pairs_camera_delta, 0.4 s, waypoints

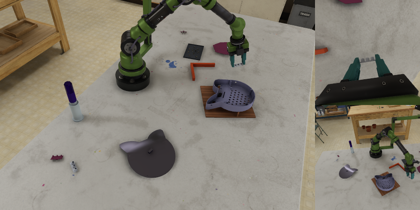R 415 -218 1302, 24 67 70, 97 -21 -13, 45. Camera 811, 1 -71 -70

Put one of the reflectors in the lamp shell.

position x=-7 y=+6 z=-7 rotation rx=+14.9 ry=+4.7 rz=+6.3 grip=-1
